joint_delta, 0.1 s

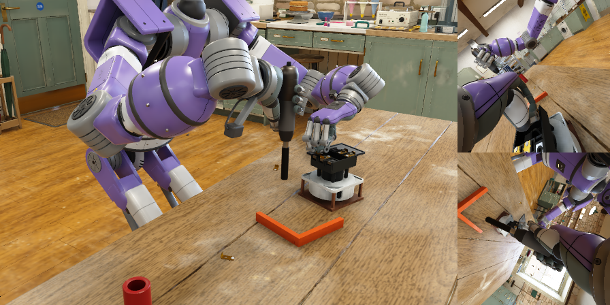R joints 83 53 -23 84 124 -88 -142, 563 -223 1034, 67 66 -36, -73 67 -14, 0, tips 64 97 78, 21 36 80, 6 31 70, -11 30 66. L joints 81 26 -46 91 99 -76 -61, 483 -25 872, -1 -36 -93, 27 90 -35, 0, tips 18 -41 105, 19 -53 107, 6 -45 63, -10 -43 56. Torso joints 351. Base. Camera 883 -948 1254, -53 77 -36, 82 57 0

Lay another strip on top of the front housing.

R502500499500500499502500t500499501i500500498m500501496r500502496 L497502500504498503510500t501497499i500504498m500500500r499500501
